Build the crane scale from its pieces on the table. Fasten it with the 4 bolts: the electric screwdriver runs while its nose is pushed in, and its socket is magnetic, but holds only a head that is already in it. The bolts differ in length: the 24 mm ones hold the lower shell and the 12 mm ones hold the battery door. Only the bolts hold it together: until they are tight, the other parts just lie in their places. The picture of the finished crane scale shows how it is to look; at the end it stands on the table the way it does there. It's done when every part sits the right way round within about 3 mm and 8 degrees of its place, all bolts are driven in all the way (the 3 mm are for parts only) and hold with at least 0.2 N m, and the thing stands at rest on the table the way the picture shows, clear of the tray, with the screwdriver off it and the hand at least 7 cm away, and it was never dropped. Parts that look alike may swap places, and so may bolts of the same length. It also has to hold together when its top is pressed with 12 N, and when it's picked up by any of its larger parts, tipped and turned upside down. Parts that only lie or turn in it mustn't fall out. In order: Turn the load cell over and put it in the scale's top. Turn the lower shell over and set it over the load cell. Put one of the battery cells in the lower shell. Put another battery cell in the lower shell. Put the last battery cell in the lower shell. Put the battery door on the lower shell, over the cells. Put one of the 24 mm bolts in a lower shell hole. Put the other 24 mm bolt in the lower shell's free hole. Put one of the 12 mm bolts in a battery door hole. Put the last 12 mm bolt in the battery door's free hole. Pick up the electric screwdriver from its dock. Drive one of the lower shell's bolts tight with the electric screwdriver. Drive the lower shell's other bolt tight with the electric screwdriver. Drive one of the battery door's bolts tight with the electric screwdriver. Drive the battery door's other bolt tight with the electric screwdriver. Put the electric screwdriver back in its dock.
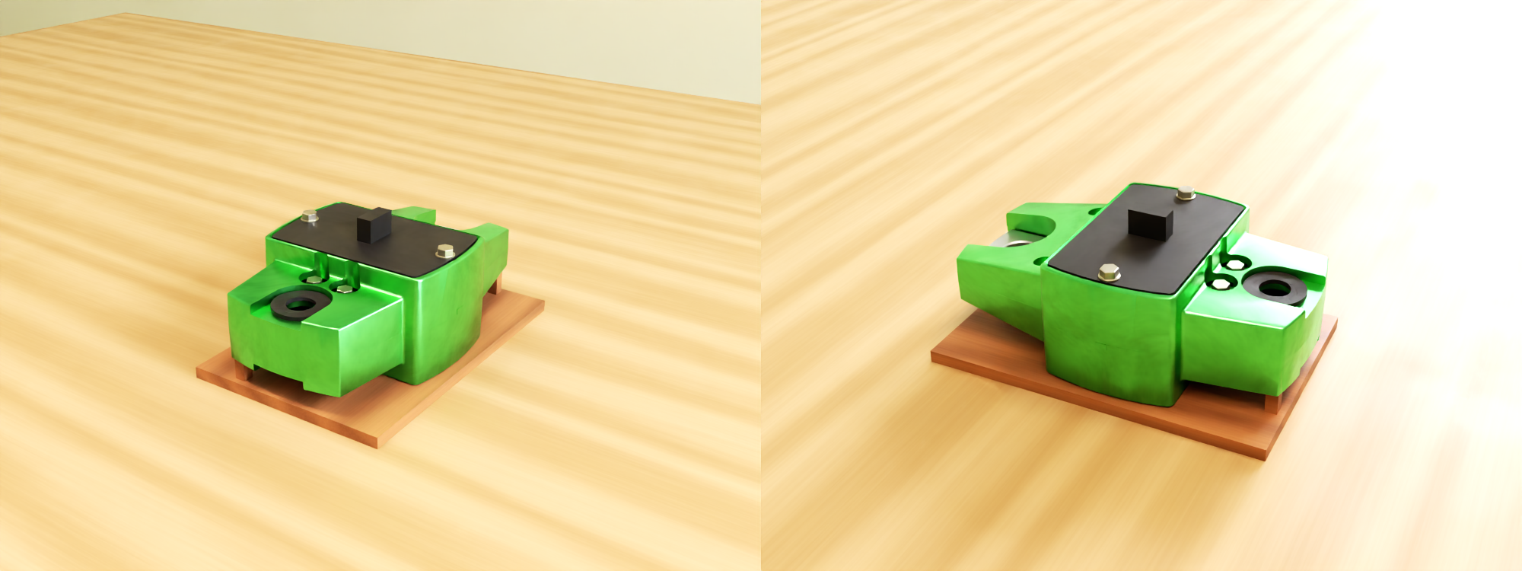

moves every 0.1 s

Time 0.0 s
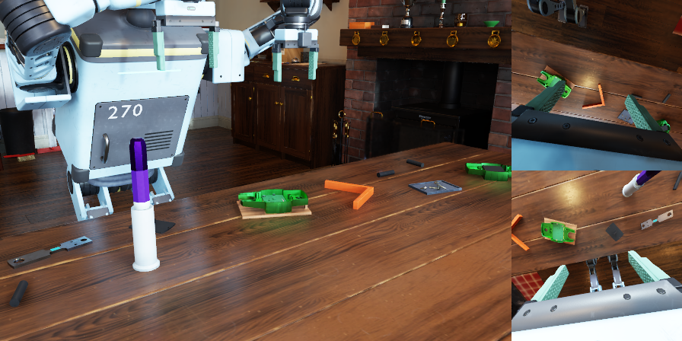C516 R463518502500600500418500442110e400495471 L525530576499600500581501558110e534484652

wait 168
R500499500
R500495500 L500495500e497491501
R500487501e504496502 L500487500e493479503
R499479501499500499500e503488503 L499479501499500499500e491470503
R499474501e499477504 L499474501e491464504
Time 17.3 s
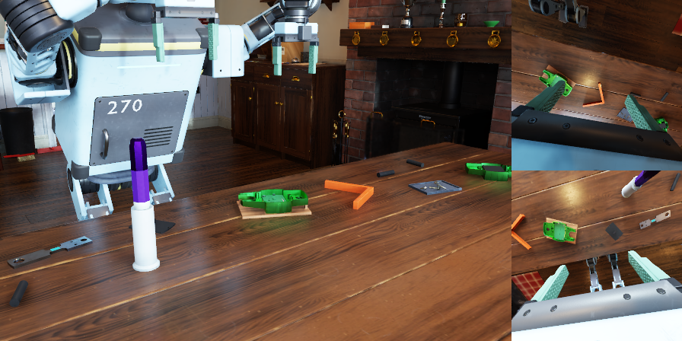C516 R463512502501600500418500442110e401492472 L525525576500600499581501558110e532477653

R499469500e497469505 L500470500e491458503
R500469500e497468506 L500469500e492456502
R500472500e497470506 L500471500e494457502
R500476500e498475505 L500476501e497460501
R501484500 L500484500e500467500
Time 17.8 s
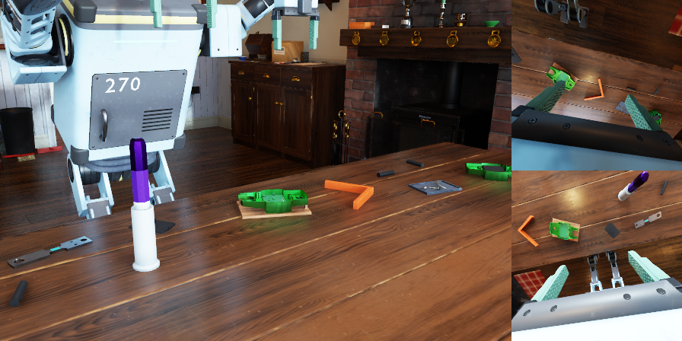C516 R463496503501600499418500442110e399476475 L524509576500600499582500558110e525456654

R501493499501500501500 L501492499500500501500e503477499
R501501498e501501501 L501500499501500501500
Le502497498
hold
hold
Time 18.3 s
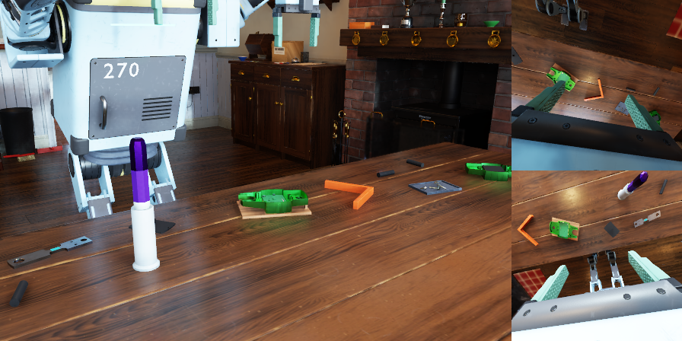C516 R463496502499600501418500442110e399475475 L525508576499600501581500558110e526450652

hold
hold
hold
hold
hold
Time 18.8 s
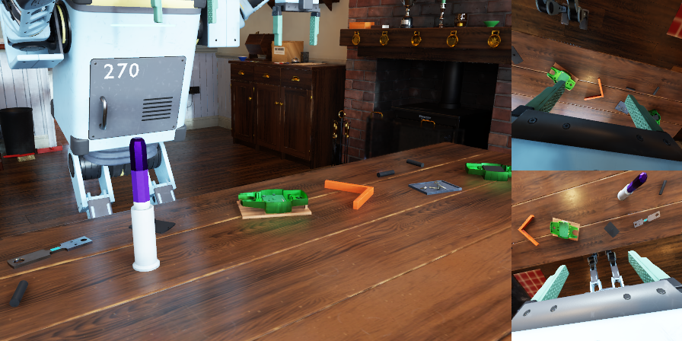C516 R463495502500600500418500442110e399475475 L525507576499600500581500558110e526450653

hold
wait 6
R499502499500501500460
R494509496500504500500e488497495
R488518492500507500500e477495490
R480527487500511500500e466494487 Le500501501
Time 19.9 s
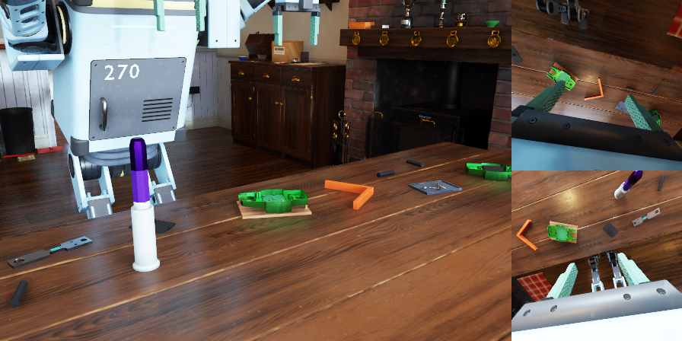C516 R459501500500600500414500449070e394473473 L525508576499600500581501558110e526450653

R474535484500515500500e459495487
R474535482500516499500e457491490 Le499495501
R474543481501515500500
R474540481501516500500e467517489
R474535482500516500500
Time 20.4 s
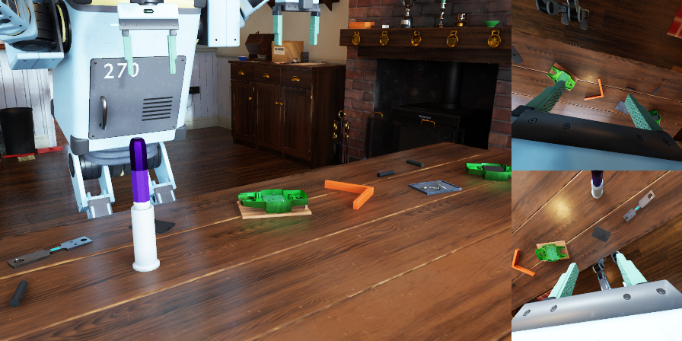C516 R445521490501600500403501477070e374475467 L525507576500600500581501558110e526449653

R472539482500516500500
R473541482500515500500
R474538483500515500500
R475539483500516501500
R474539483500516500500
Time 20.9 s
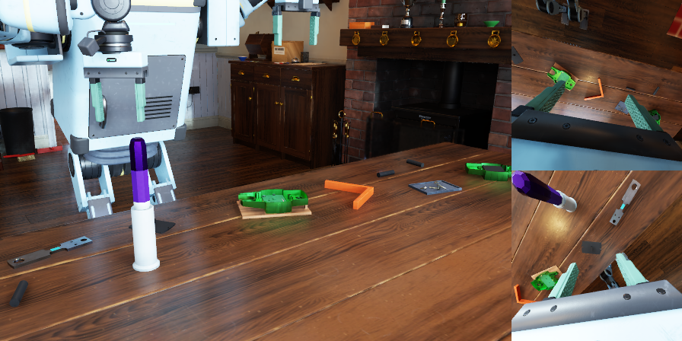C516 R431543480500600500400500507070e357487464 L525507576499600500581501558110e526449653

R474539482500515500500
R474540481500515500500
R474540481500516500500
R474538482499516500500
R474538483499516500500
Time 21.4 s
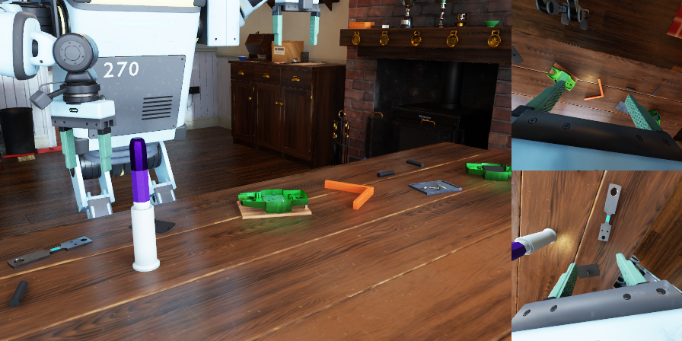C516 R416565471500600500407500536070e341498466 L525507576499600500581501558110e526449653

R475539483500516500500
R475540483500516500500
R475539483500515500500
R475538483500515500500
R479531485499513500500
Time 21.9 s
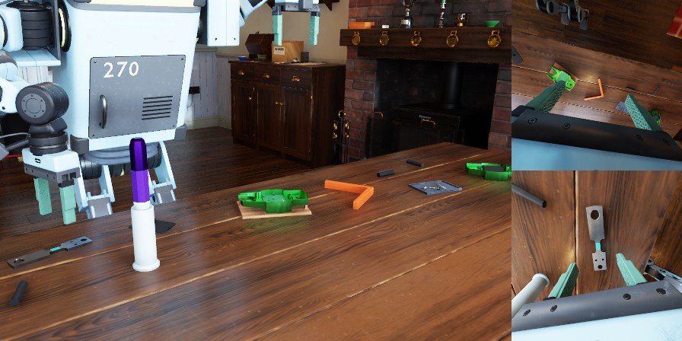C516 R402586461500600501421500561070e331506470 L525507576499600500581500558110e526449653

R484524488499510500500
R490515492500506500500
R495509495500503500500
hold
hold
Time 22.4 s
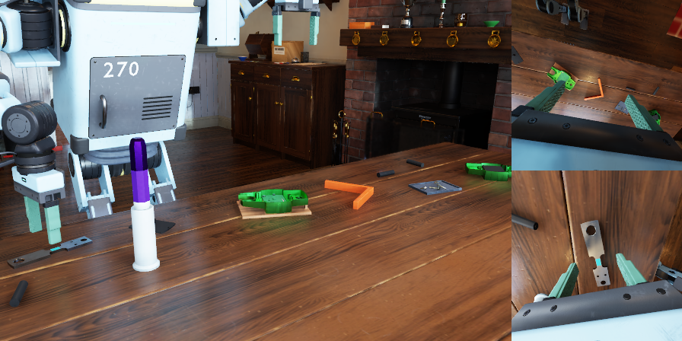C516 R398592458500600500426500568070e328508472 L525507576499600500581500558110e526449653

hold
hold
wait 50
R497504497500501500480
R490513491500502500500e498500500
R488519489
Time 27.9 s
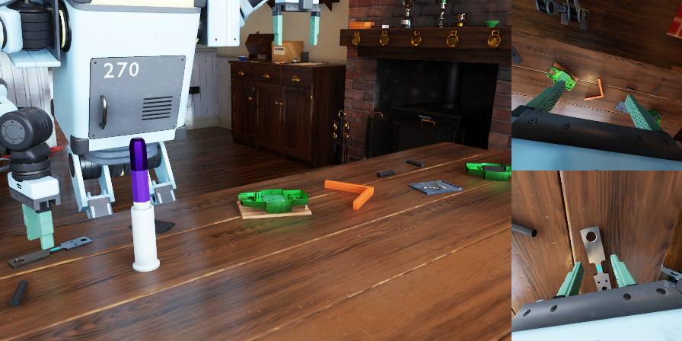C516 R396596456500600500427500569050e328508472 L525508576499600500581500558110e526449653

R493519492
R498514497
R500508500
R500502500
hold
hold
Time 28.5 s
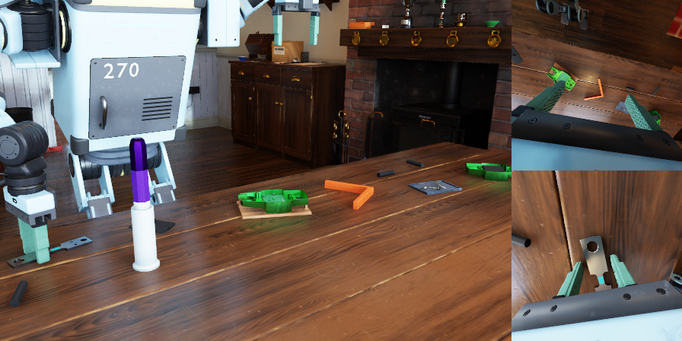C516 R395601454500600500427500569050e329510472 L525507576500600500581500558110e526449653

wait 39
R501501500
hold
R500501500
R499500500500500500460
R500500500500500500460
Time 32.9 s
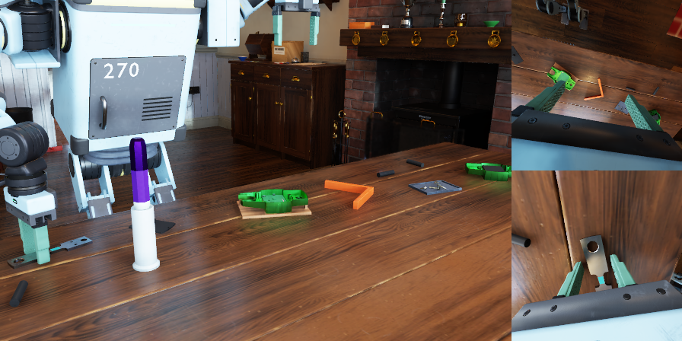C516 R395601454500600500427500569045e329510472 L525507576499600500581500558110e526449653

R500500500500500500460
R500500500500500500468
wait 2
R501496500
R501489500
R503479501501501499500
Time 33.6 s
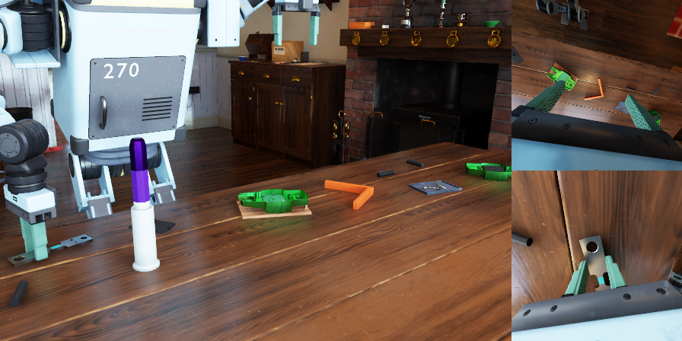C516 R395599454500600500427500569033e329509472 L525507576499600500581500558110e526449653

R505469504504502499500
R514467511509504498500
R526473521516507495500
R536477527521510493500
R541477530524512492500e518501493
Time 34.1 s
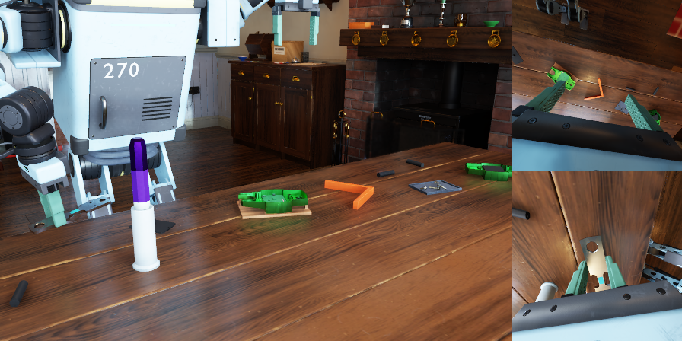C516 R406584463508597521435489575033e331507470 L525507576499600500581500558110e526449653

R543477531525512490500
R545476531524512488500
R545475531523512487500
R545474529523512487500
R545474528523512486500e509513499
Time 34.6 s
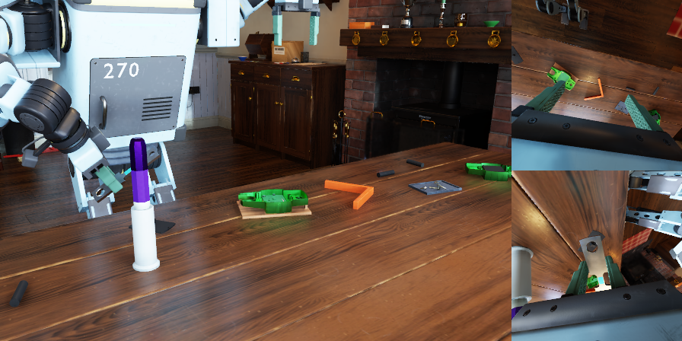C516 R430571479535575556447467578033e338511469 L525507576500600500581500558110e526449653

R546473528522512484500
R546473528521512483500
R546473527520512482500
R545473526519512481500
R544472525518513481500
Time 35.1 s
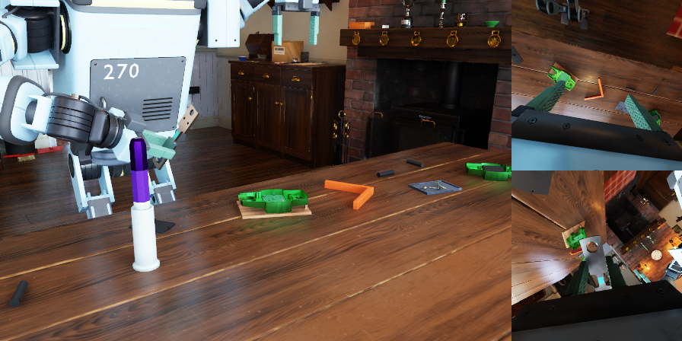C516 R455556494567534566451453573033e344523470 L525507576500600500581500558110e526450653

R540474522516512482500e512530510
R533478518513510484500
R524484512509507488500
R514491508506504492500
R507495504503503496500
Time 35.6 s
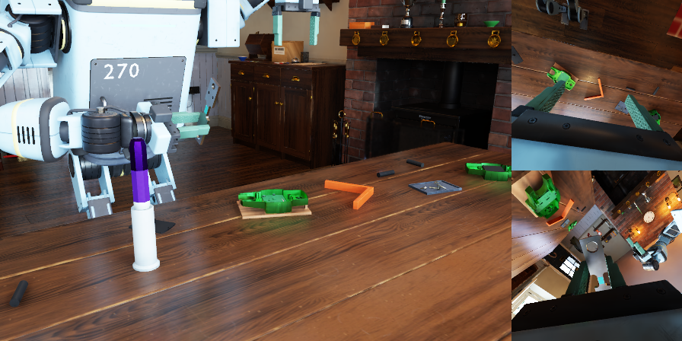C516 R471546502581502559450450571033e350536475 L525507576499600500581500558110e526450653

hold
R500499501500500499500
R500500501
hold
hold
hold
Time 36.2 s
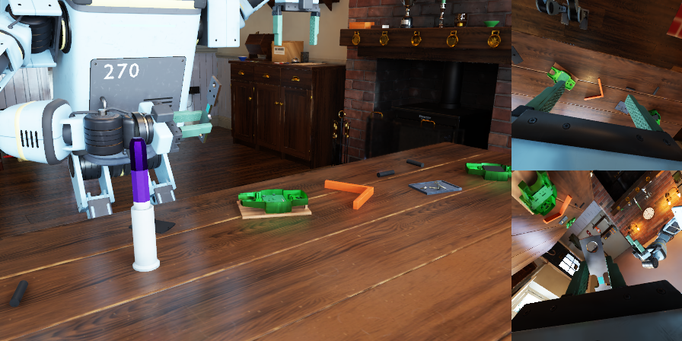C516 R471545502582500558450450571033e350538476 L525507576499600500581500558110e526450653

L501500499499499500500
L503501498497497500500
L505503496495495501500
R500500500 L507504494493493502500
L510505492491491502500e502510509
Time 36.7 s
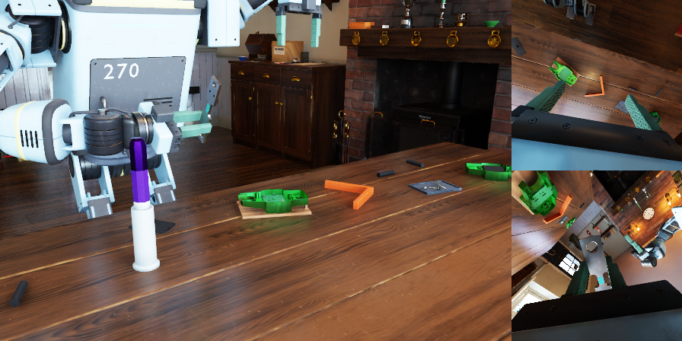C516 R471545502582500558450450571033e350538476 L527508574498600493577506564110e527453655

L513506490489489502500
L515507488487487503500
L517509485485485505500e505522512
L518509483484483506500
L519509480482482507500
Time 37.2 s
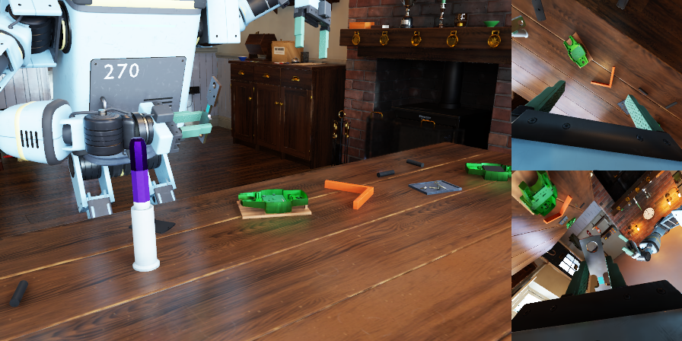C516 R471545502582500558450450571033e350538476 L535513567496594467557529577110e530463661

L519510477481482508500e508532511
L518510475480482510500
L517509472479481512500
L515510468478482513500e508540501
L512508464477484515500e509542497
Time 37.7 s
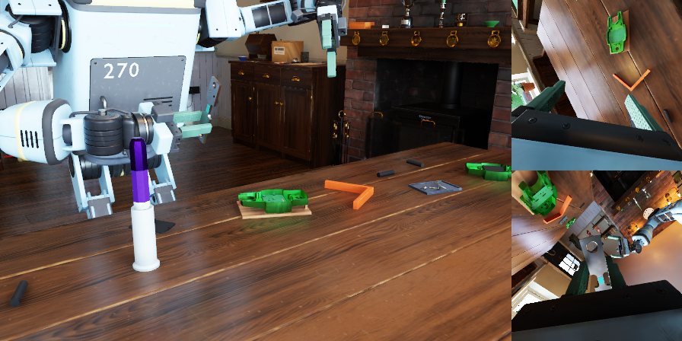C516 R471545502582500558450450571033e350538476 L545518552495574433519566572110e534483665

L507507461477485517500
L502503458477487518500e509541487
L495504455477490519500e509542481
L489498453476493518500e509539476
L486499455478496515500e509535473
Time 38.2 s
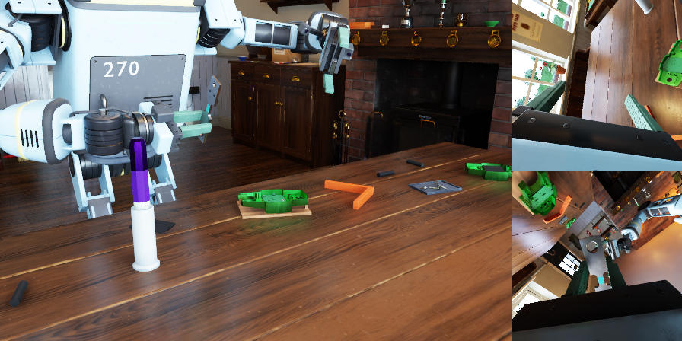C516 R471546503582500558450450570033e350537476 L544520529493537407478590538110e539506656

L487495457479499507500e508528471
L488493462480501496500e506521471
L488496467482502487500e505515473
L487498472483504480500
L481498475484506477500
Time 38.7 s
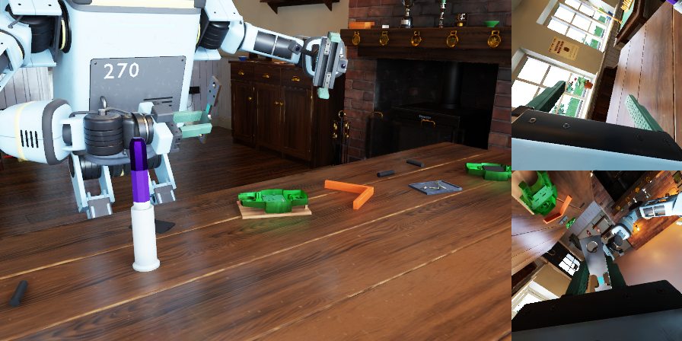C516 R471545502582500558450450571033e350537476 L537518508490503401489599504110e543517640

L475499479485507477500e504506476
L469499482486509477500e503505476
L464502485487512478500
L459504489487513478500
L458507493488514479500
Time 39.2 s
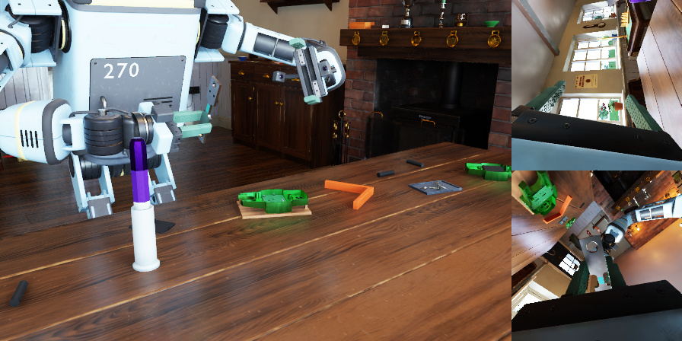C516 R471545502582500558450450571033e350537476 L519518499469485406529592475110e545519627

L457510497489515480500
L459512500491515480500
L462515503492515481500
L466516506493515483500
L470518508494514484500
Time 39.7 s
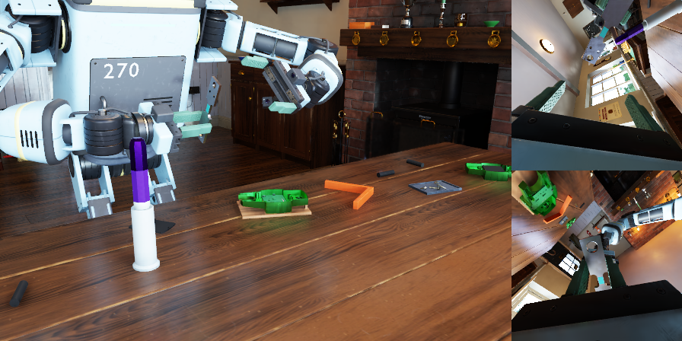C516 R471545502582500558450450571033e350537476 L498526500439486422548571449110e545516616

L475517508495513486500
L479517509495512487500
L483516509496510489500
L487513508497508491500
L490511507498507493500
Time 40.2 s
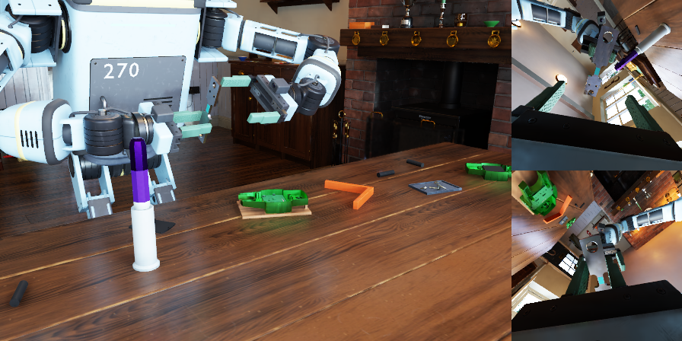C516 R471545502582500558450450571033e350537476 L487534504422495438551554433110e545515611

L493509505499505494500
L496505503500503496500
hold
L500500500500501500500
L500500500
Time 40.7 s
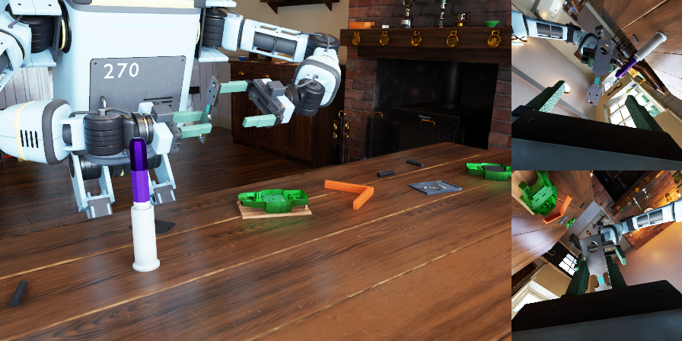C516 R471545502582500558450450571033e350537476 L485537506419500442550551430110e546513609

hold
hold
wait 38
L498500499500500500460
L495500497500500500460
L490500495500500500460
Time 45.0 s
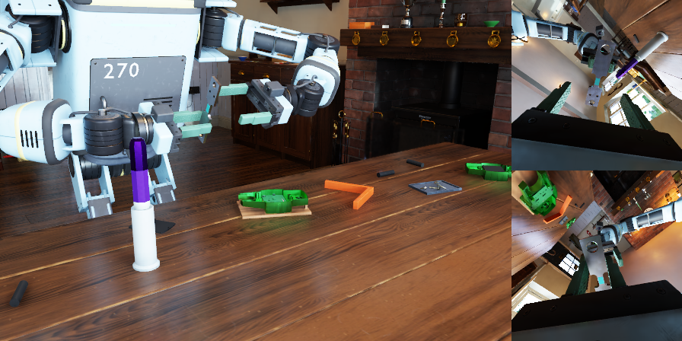C516 R471545502582500558450450571033e350537476 L483537505418499442550551429083e545514609

L485501491500500499460
L483502489500500499460
L483501489500500500469
L486501491
L489501492
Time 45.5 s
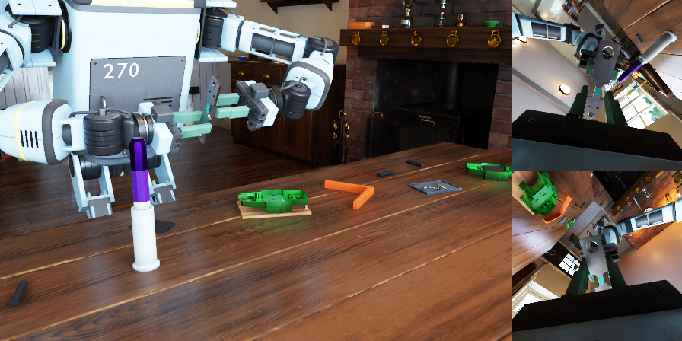C516 R471545502582500558450450571033e350537476 L475537500418500442550550429030e544516602

L493501494
hold
hold
L500500500500500500470
hold
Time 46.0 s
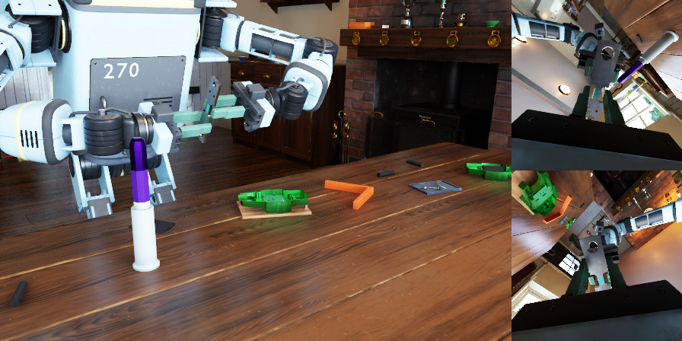C516 R471545502582500558450450571033e350537476 L473538498418500442550550429018e543517600

hold
hold
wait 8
R500500500500500500524
hold
hold
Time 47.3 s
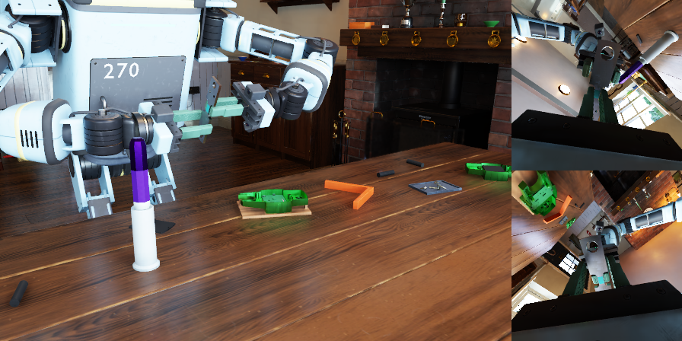C516 R471545502582500558450450571047e350537476 L473538499418500442550551430011e543517600

hold
R497500498
R485501489
R472501480
R466501477
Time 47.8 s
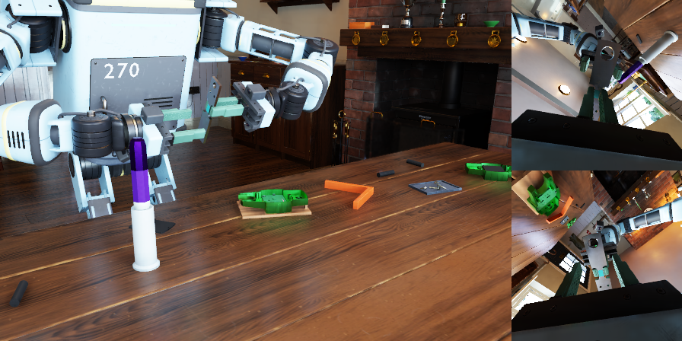C516 R465545498582500558450450571057e344536476 L474538499418500442550550429011e543516600

R465500477
R466500477
R469500479
R482499487
hold
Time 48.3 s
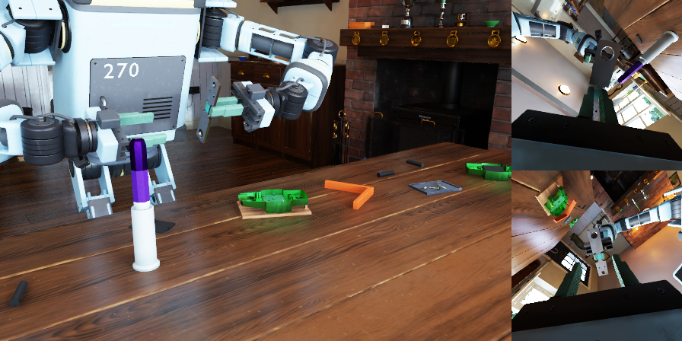C516 R449545487582500558450450571057e332532478 L473538498418500442550550429011e543516600

R500500500
hold
hold
hold
hold
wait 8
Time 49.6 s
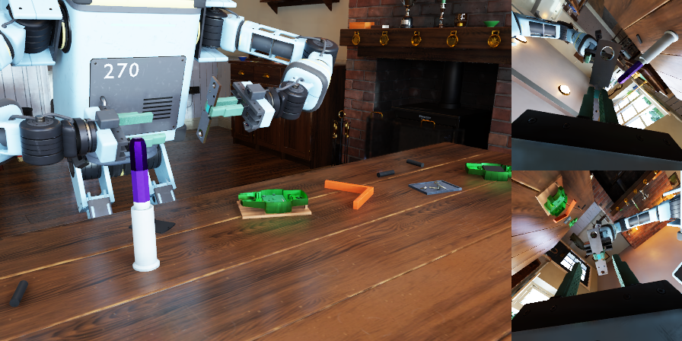C516 R449545487582500558450450571057e332532478 L473538498418500442550550429011e543516600

L503503501502496497500
L506508501504490494500
L511514502508483491500
R500500500 L515518503511478489500
L518519504513476489500
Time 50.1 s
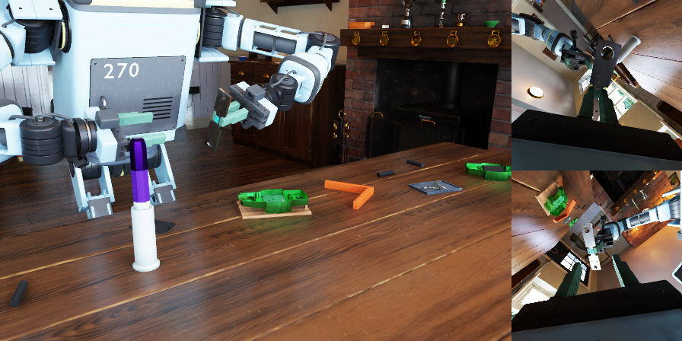C516 R449545487582500558450450571057e332532478 L479545499439520424574549454011e545513607

L518520505515475490500
L518520505516475491500
L518520505517475492500
L518520506518475494500
L518519508518475496500
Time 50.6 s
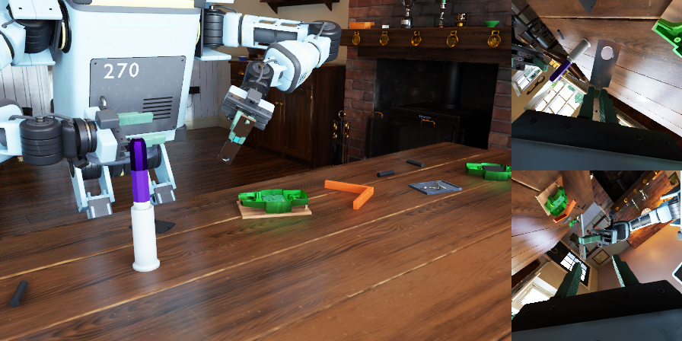C516 R449545487582500558450450571057e332532478 L488555502479550416590544504011e546505605

L518519508518475497500
L517520509518475499500
L516519509518475501500e493496474
L516518510518475503500
L516518511518474505500
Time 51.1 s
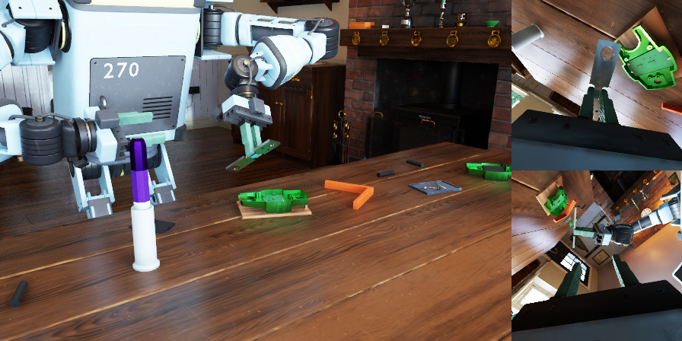C516 R449545487582500558450450571057e332532478 L498566508516579441572532562011e543503593

L515518512517474506500e493500480
L513517511516475507500
L512517511516475509500
L512517511515475511500
L511517510513475512500e497506496
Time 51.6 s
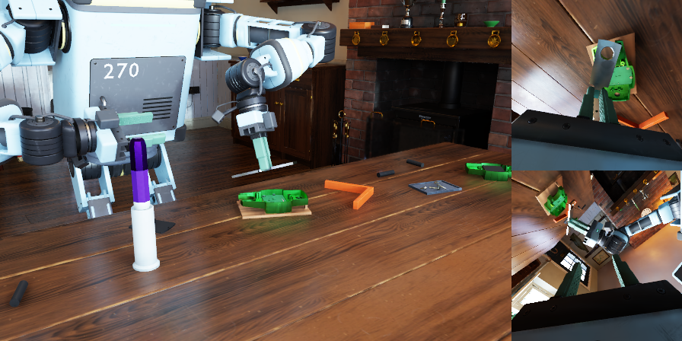C516 R449545487582500558450450571057e332532478 L505576515521595478529516594011e540505586

L510517510512475513500
L509516511510476514500
L507514510508479513500
L506511507506482511500
L504508505504487508500
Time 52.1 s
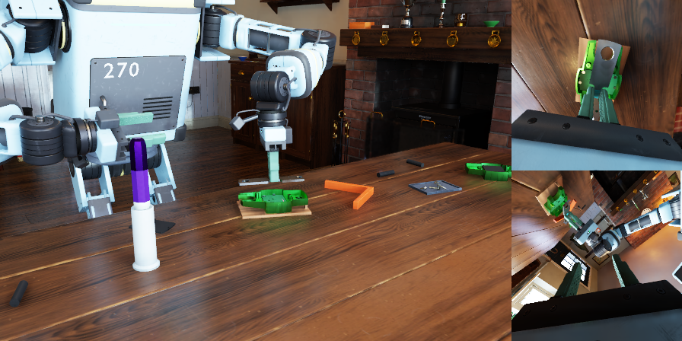C516 R449545487582500558450450571057e332532479 L509583519504600498490502599011e540511587

L503504503502493505500
hold
L501500500500499501500
hold
hold
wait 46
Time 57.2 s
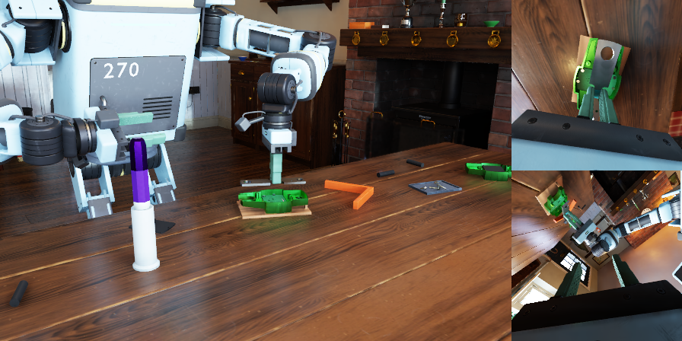C516 R449545487582500558450450571057e332532479 L510585520499600500483500599011e540512589

L499505500
L499514500e499504497
Re500497498 L500518500
L501515499
L500510499
